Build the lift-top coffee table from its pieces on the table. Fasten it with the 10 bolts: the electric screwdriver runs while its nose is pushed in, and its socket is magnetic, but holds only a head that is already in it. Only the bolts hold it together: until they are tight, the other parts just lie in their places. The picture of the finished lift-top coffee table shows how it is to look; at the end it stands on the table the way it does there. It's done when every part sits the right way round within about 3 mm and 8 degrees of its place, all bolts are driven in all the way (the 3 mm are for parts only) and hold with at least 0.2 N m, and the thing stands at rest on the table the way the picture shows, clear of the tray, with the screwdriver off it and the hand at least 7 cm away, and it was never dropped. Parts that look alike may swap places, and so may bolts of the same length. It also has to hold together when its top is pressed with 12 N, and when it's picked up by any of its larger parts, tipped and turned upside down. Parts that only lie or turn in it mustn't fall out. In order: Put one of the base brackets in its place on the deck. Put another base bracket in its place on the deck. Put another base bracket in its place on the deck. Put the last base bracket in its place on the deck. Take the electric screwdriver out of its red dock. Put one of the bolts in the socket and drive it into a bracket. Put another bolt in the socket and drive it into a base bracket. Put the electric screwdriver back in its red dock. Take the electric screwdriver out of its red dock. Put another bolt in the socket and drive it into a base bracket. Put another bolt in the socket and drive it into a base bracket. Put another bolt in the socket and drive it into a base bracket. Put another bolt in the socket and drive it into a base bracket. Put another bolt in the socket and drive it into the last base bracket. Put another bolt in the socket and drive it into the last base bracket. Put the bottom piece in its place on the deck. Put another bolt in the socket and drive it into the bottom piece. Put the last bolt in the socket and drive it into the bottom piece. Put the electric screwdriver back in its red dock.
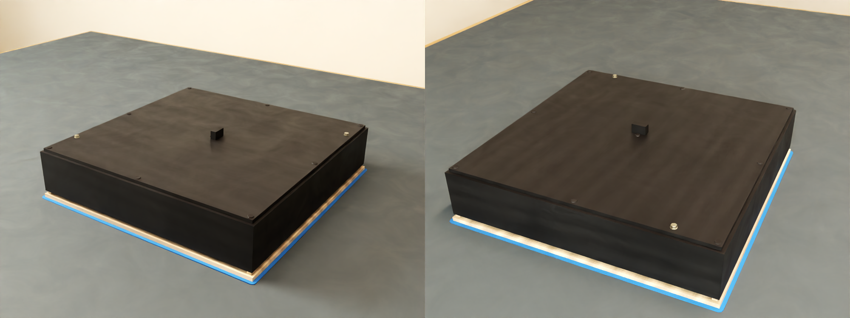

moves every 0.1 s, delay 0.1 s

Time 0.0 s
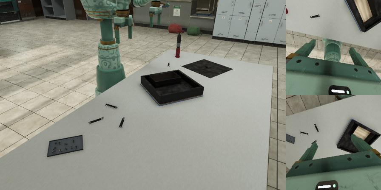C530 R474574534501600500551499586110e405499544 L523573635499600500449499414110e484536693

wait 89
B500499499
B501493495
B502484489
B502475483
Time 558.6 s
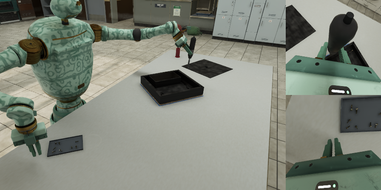C530 R394652393501600499589500545009e329582422 L583606574565573480471500404036e490587626

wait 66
R500499501500498500500 L496498499500502500500
R501499502500494500500 L491497495500504500500
R503499503500487500500 L484496489500509500500
R505498504500479500500 L475495482500515500500
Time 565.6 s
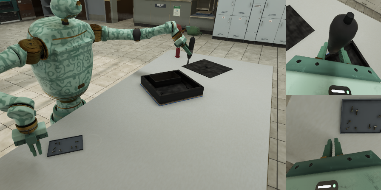C530 R395652394501600499586500552009e329582422 L580606573564573477466500406036e489587627

R508497506500472500500 L467494476500520500500
R510497508500467500500 L460492471500524499500
R510497509500464500500 L456492468501527498500
R510497508500463500500 L455492468501528498500
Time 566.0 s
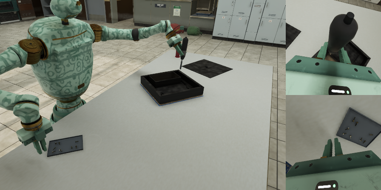C530 R399651397501600500554500584009e331583421 L565604561555573458438501421036e487588632

R511497508501463500500 L455492468500528498500
R511497508501463500500 L455492468500527498500
R511497508500463500500 L453492468501526497500
R510497509500463500500 L453492468501526497500
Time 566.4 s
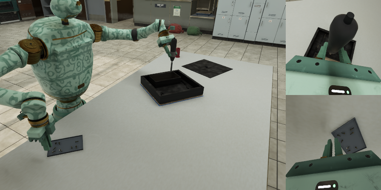C530 R404650400501600501500499600009e334585420 L546601547536572441412505453036e486589635

R510497509500463499500 L453493469501525497500
R510497508500463500500 L453492469501524498500
R511496508500463500500 L453492470501523499500
R511496508500463500500 L454492470501522499500
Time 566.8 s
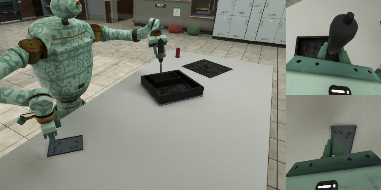C530 R409649404500600501445499584009e337587419 L525599534516572433401510488036e487590631

R510497509500463500500 L454492470501521500500
R510497509500463500500e508501498 L453492470501520501500
R510497509500463500500 L453492470500518502500
R510496508500463500500 L453492471499517503500
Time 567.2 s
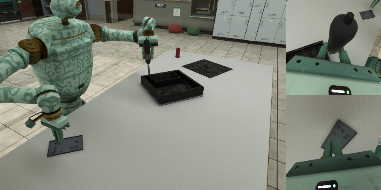C530 R414647408500600501408499540009e341589419 L505596520494574433402510519036e491590621

R510499508501463500500 L453492472498516504500
R510502509501463499500 L454491472498514504500
R509506508500465499500 L458492474497512504500
R508509507500470500500 L463492478497510504500
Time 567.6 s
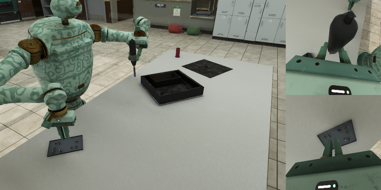C530 R418648412499600501401500484009e345591418 L485594507475572435409505541036e493589608

R507510506500477500500 L472493483497507504500
R505509504500485499500 L482495489497505503500
R502505502500491499500 L490497495
R500502501 L496497499
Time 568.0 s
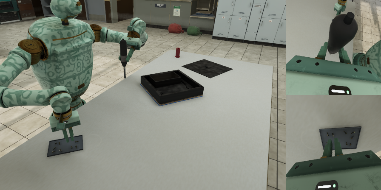C530 R421652414499600501411500455009e348595419 L474592501465568435413502550036e494590600

hold
hold
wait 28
R499502501499499500500
R499506501499497500500
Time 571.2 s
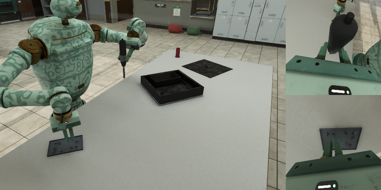C530 R421652414500600501412500453009e348595419 L474591500465567435413503549036e494590599

R498510501500496500500
R498514501500496500500
R499514501
R499511500
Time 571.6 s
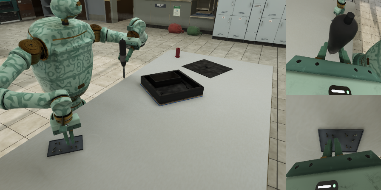C530 R421657414499600500414500449009e348597419 L474591500465567435413503549036e494590599

R499507500
R499503500
R499501500
hold
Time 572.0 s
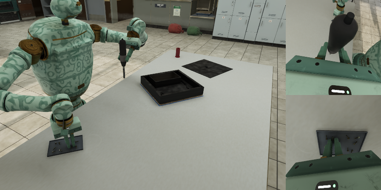C530 R420661414499600500414500448009e348598419 L474591500465567435413503549036e494590599

hold
R500499501500500500503
R500499501500500500503
R499499500500500500495
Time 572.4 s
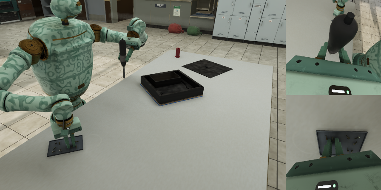C530 R421661414499600500414499448012e348598420 L474591500465567435413503549036e494590599

hold
hold
hold
R500500501
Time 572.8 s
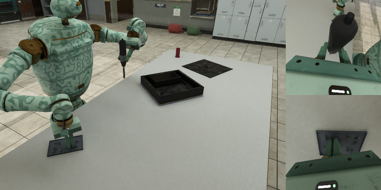C530 R420661414499600500414499448004e348598420 L474591500465567435413503549036e494590599

R500501501
R499502500
R499501500
L499499500
R499501500500500500495
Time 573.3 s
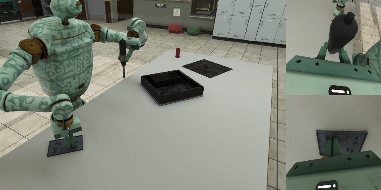C530 R420661414499600500414500448004e348598420 L474591501465567435413503549036e494590599

hold
hold
hold
hold
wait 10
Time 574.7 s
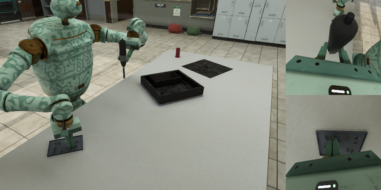C530 R420661414500600500414500448002e348598420 L473592500465567435413503549036e494591599

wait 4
R500499501
R500495502 L500497500
R502487505500500497500
R505481509499500493500 L499497501
R511478519497500487500 L499498501
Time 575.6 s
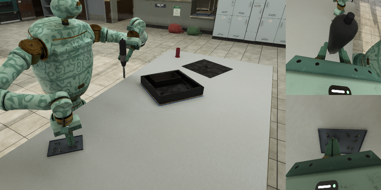C530 R421658416503600500414502448002e347597419 L474591500465568435413503549036e494590599

R516477528495499481500
R521479536492497476500
R525481542488494472500 L499500501
R529483545484490472500
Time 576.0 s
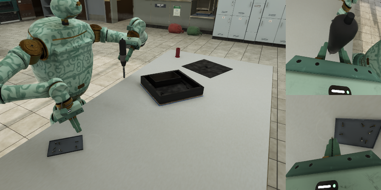C530 R429648429533594489420522444002e340594420 L474591500465567435413502549036e494590599

R531483545482486474500
R532482545481482476500 L500499500
R532481546480478477500
R530482549480474479500
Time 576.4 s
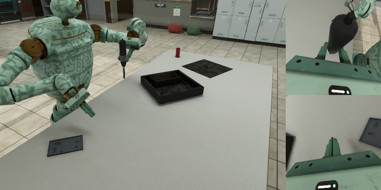C530 R443641449569570480447529421002e342601421 L474592500465568435413502549036e494591599

R527483552482470481500
R523484556484466481500
R518484559486464480500
R515484559490465480500
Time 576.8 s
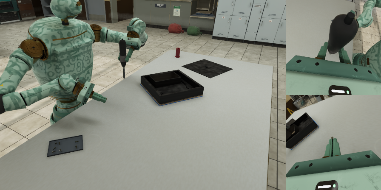C530 R454634472590543503496514401002e347611424 L474592500465568435413503549036e494591599

R515485556494469482500
R519488546496477486500
R523490536498484490500
R526493525499491495500
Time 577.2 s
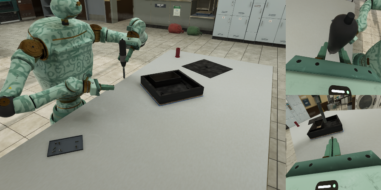C530 R462628494590522537537501407002e355615426 L473592500465568435413503549036e494591599

R527495516500497498500
R523497511
R517498508
R511498505
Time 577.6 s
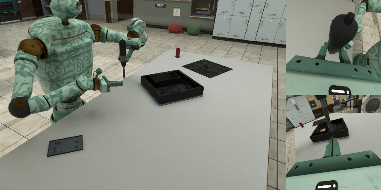C530 R472626501589519542542500409002e369618428 L474592500465568435413503549036e494591599

R506499502
hold
hold
hold
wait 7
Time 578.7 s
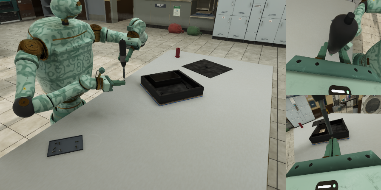C530 R475625502589519541542500409002e373618429 L474592500465567435413503549036e494591599

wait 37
L500500501
L500503501
L499504501
L499504501
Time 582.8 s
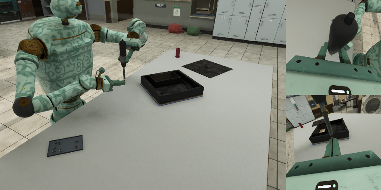C530 R475625502589519541542500409002e373618429 L474593500465567435413502549035e494591599

L500503501
L500501501
hold
L499499501
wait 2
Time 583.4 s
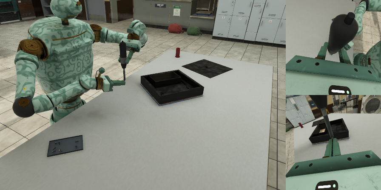C530 R475625502589519541542500409002e373618429 L474595500465567435413503549035e493592600

hold
hold
hold
hold
hold
L499499500
hold
hold
L499499501
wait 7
L500499501
hold
hold
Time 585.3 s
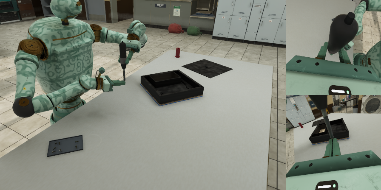C530 R475625502589519541542500409002e373618429 L474595500465567435413503549035e493593600

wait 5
L500499500
hold
hold
L499499501
R499498501 L499499502
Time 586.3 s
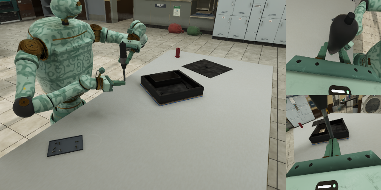C530 R475626502589519541542500409002e373618429 L474595500465567435413502549035e493593600

L499500501
L499500499
L500500500
hold
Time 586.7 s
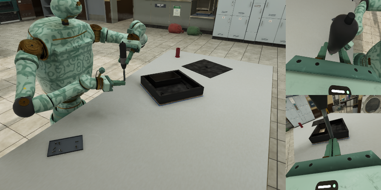C530 R475626502589520541542500409002e373618429 L474595500465568435413502549035e493593600

hold
L499500501
L499500500
hold
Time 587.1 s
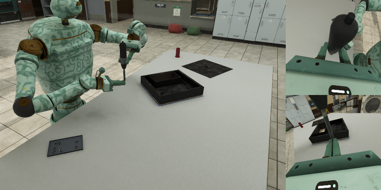C530 R475626502589520541542500409002e373618429 L474595501465567435413502549035e493593600

hold
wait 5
L499500500500498500500
L500499499500491500500
L500499499500484500500
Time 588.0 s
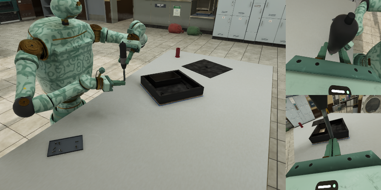C530 R475626502589520541542500409002e373618429 L474595500467567434412502547035e493593600

L500499500500481500500
L500499501499481500500
L500499500499482500500
L500499499500484500500
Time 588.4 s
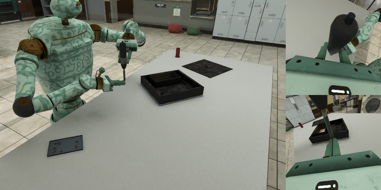C530 R475625502589520541542500409001e373618429 L474595500487567427402502520035e494591604

L500499499500491500500
hold
L500499501
hold
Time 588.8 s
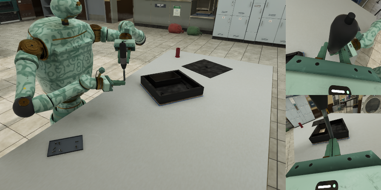C530 R475625502589520541542500409001e373618429 L475595500495568426400502508035e494589604

hold
L499499500
hold
hold
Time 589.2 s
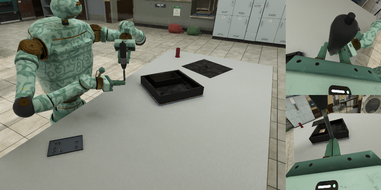C530 R475625502589520541542500409001e373618429 L475595500495567426400502508035e494589604

L499499500500499499500
L500499500500492499500
L501499500499485500500
L501499500499482500500
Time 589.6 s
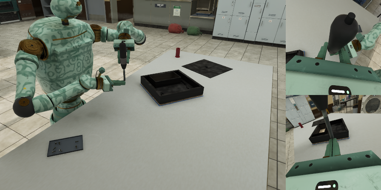C530 R475625502589519541542500409001e373618429 L475595500501568426400502500035e494588604

L500499501500481499500
L500499500500481499500
L500499500500483499500
L500498500499489500500
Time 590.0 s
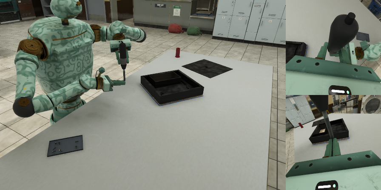C530 R475625502589519541542500409002e373618429 L475595500522568430404502472035e495582600

hold
L500498501
hold
hold
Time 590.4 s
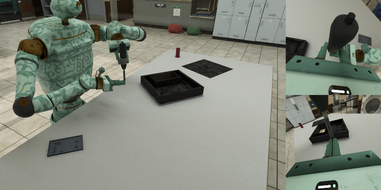C530 R475625502589519541542500409001e373618429 L475595500526568431406502466035e495580598

hold
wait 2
L500498500500498499500
L500499500500491499500
L501499500499485499500
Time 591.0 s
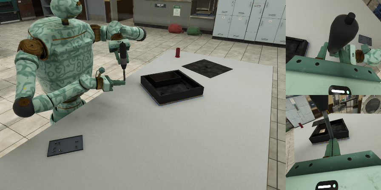C530 R475625502589519541542500409001e373618429 L476595500528568432407502463035e495580598

L500499501499482499500
L500499502500481499500
L500499501500481499500
R499499500 L500499500500483500500e494481478
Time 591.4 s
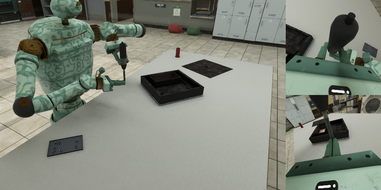C530 R475625502589519541542500409002e373618430 L476596500546568443421502439035e494571590

L500499500500490500500
hold
hold
hold
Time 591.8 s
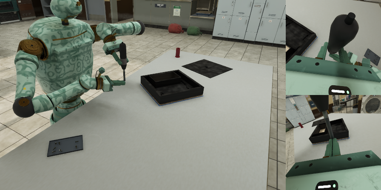C530 R475625502589519541542500409001e373618429 L476596500553568449429502429035e492566584

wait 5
L499498501
L499497501
hold
hold
hold
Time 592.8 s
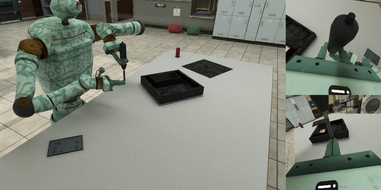C530 R475625502589519541542500409001e373618429 L476595500553568449429502429035e492566584

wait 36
L499498501500500499500
R499499500
R499499500500500500514 L500498500
R499499500500500500511
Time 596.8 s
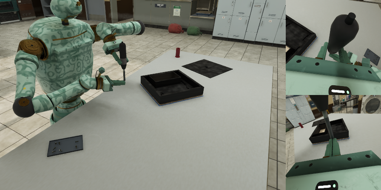C530 R475625502589519541542500409001e373618429 L476595500553568449429502429035e492566584

hold
hold
hold
hold
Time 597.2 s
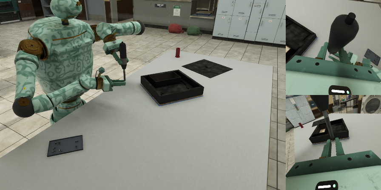C530 R475625502589519541542500409012e373618429 L476595500553568449429502429035e492566584

hold
R498500500
R496500499
R490499496
R483500493
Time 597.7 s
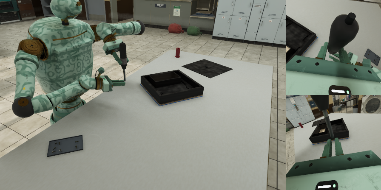C530 R474625502589519541542500409012e372618429 L476595500553568449429502429035e492566584

R477502488500501501500 L503499503
R471503483501502503503 L508500505499499500500
R469505476504504509500 L517503509
R470508470506508515495 L525505513500499500500
